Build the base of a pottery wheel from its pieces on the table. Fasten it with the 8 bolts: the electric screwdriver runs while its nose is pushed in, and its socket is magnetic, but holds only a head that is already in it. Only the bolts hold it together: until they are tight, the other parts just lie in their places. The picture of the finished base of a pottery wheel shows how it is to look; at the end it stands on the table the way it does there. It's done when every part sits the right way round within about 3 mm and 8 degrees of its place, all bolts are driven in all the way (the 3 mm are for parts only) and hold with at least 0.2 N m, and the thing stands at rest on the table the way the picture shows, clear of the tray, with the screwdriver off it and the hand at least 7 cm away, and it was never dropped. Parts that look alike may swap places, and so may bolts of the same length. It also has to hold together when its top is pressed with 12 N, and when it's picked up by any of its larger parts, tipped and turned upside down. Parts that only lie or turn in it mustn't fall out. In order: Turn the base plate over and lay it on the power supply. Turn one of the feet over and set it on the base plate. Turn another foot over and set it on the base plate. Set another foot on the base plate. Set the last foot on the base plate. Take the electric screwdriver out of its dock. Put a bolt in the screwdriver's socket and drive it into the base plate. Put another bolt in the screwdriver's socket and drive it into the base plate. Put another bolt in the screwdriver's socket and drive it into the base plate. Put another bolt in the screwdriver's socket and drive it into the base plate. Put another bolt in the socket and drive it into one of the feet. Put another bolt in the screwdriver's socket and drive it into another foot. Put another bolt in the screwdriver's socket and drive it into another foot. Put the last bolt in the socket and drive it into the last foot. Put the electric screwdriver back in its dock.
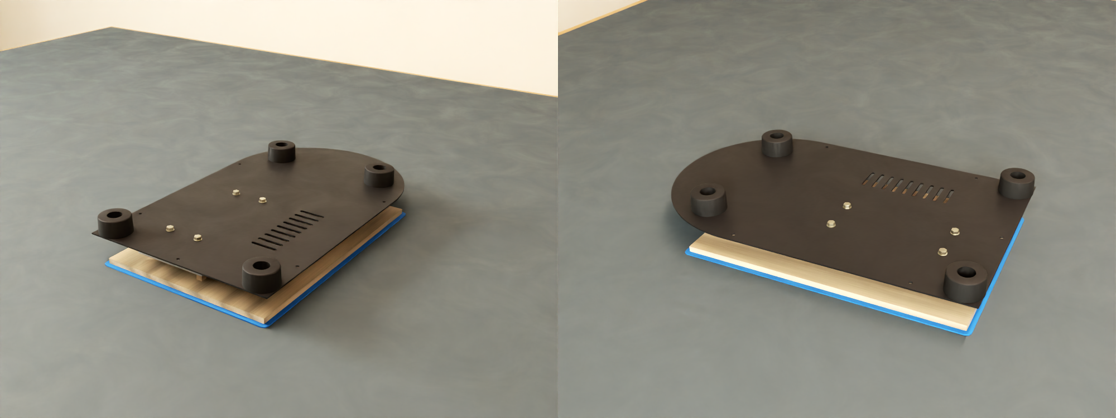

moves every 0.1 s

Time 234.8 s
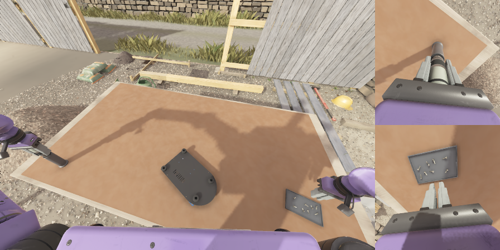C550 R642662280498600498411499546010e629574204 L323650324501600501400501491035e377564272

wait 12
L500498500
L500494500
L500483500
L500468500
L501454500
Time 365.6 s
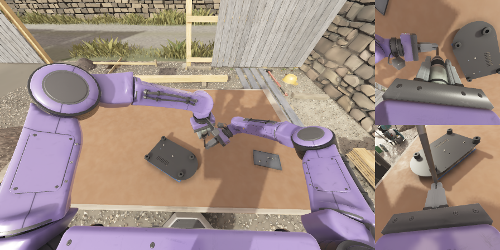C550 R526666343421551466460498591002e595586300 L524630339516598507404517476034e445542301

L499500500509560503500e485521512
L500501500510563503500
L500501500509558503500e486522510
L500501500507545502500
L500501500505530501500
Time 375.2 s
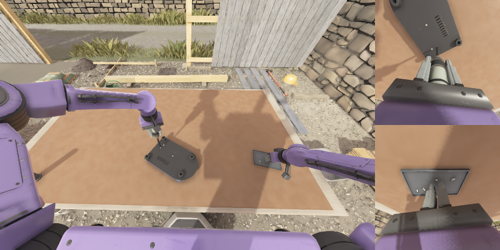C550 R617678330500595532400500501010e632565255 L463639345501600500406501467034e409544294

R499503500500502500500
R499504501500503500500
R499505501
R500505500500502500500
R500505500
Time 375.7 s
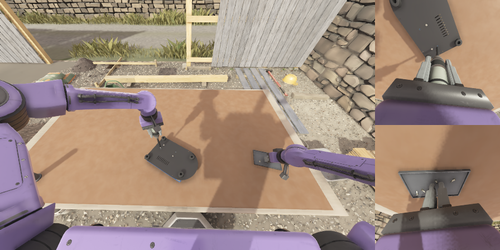C550 R617680330501595532400500504010e632566257 L463639345501600500406501467034e409544294

R500504500
R500504500
hold
hold
hold
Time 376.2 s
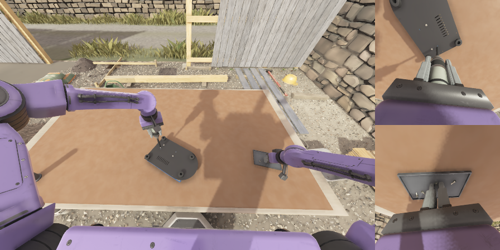C550 R617681331502595532400500505010e632566258 L463639346501600500406501467034e409544295

R500501500500500500490
hold
hold
hold
hold
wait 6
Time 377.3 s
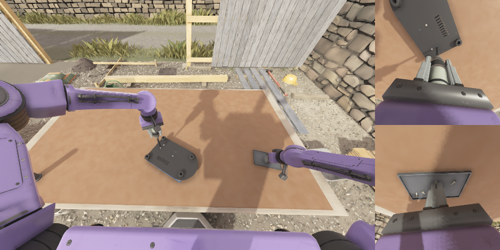C550 R617681331502595532400500505002e632566258 L463639346501600500406501467034e409544295

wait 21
L501499499
L501500497
L501501497
L501502498
L501502500
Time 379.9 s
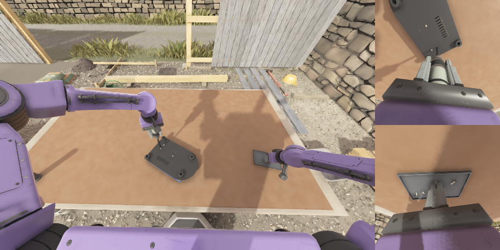C550 R617681331502595532400500505002e632566258 L464639345501600500406501467034e409544294

L501502500
L501502500
L500502499
L500503499
L500504499
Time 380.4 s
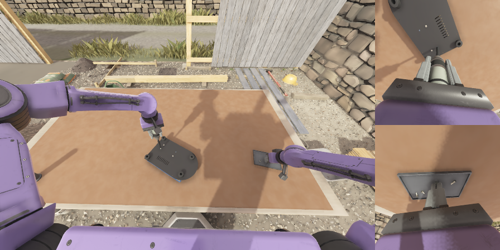C550 R617681331502595532400500505002e631566258 L464640345501600500406501467034e409544295

R500500500 L500499500
hold
hold
hold
hold
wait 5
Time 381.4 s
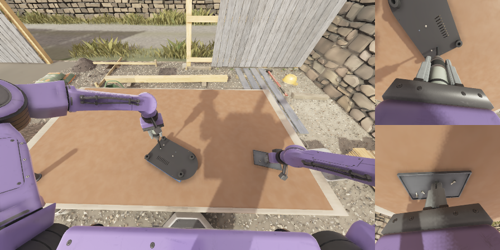C550 R617681330502595532400500505002e631566258 L464640345501600500406501467034e409544295

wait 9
L500498499
L500497499
L500496499
L500498499
L500500500
L500502500
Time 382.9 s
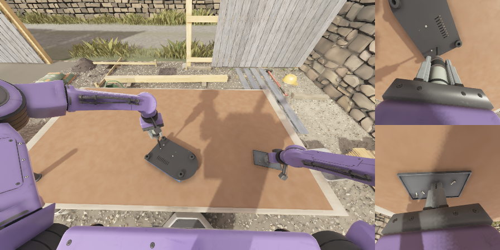C550 R617681331502595532400500505002e631566258 L464640344501600500406501467034e409544294

L500503500
L500504499
L500499500
hold
L500499500
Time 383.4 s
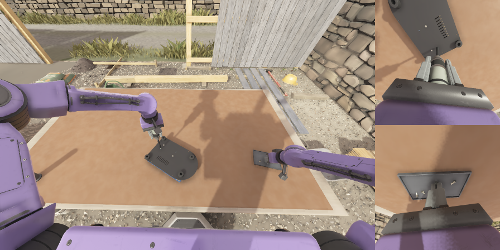C550 R617681331502595532400500505002e631566258 L464640345501600500406501467034e409544295

hold
hold
hold
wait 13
L499498499
L499497499
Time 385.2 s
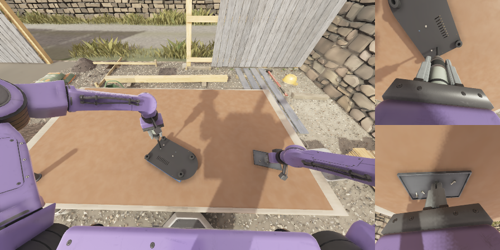C550 R617681330502595532400500505002e631566258 L464640344501600500406501467034e409544295

hold
L500499500
L500501500
L500502500
L500503500
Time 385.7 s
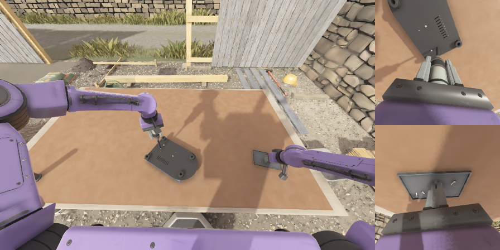C550 R617681330502595532400500505002e631566258 L464640344501600500406501467034e409544295

L500499500
hold
hold
hold
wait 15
L500498500
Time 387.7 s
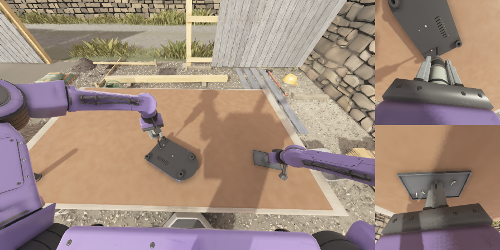C550 R617681330502595532400500505002e631566258 L464640344501600500406501467034e409543295

L500497499
hold
hold
L500500500
L500502500
L500503500
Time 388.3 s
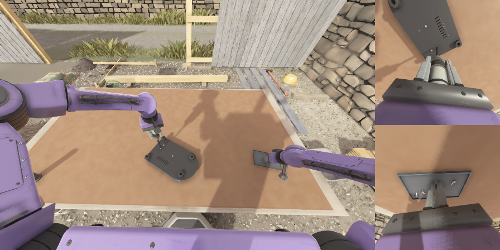C550 R617681330502595532400500505002e631566258 L464640344501600500406501467034e409543294

L500504500
L500499499
hold
hold
hold
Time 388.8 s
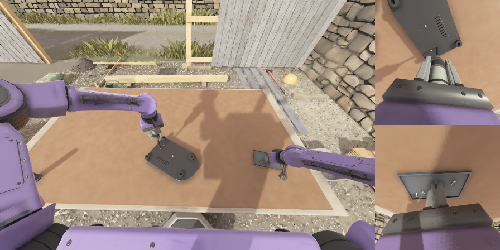C550 R617681330502595532400500505002e631566258 L464641344501600501406501467034e410543294

hold
hold
hold
hold
hold
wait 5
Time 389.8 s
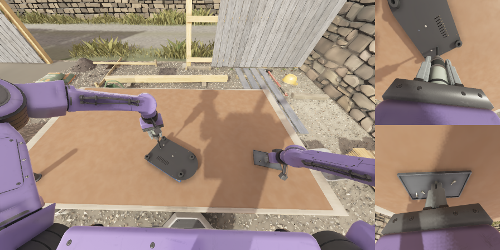C550 R617681330502595532400500505002e631566258 L464640344501600501406501467034e409543294

hold
hold
hold
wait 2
L501498500499500500500
L501497500
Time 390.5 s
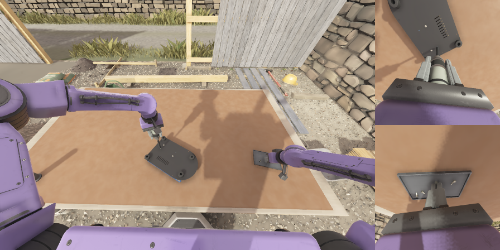C550 R617681330502595532400500505002e632566258 L464640344501600500406501467034e410543295

L500496500
L500497500
L500499500
L500501500
L500502500
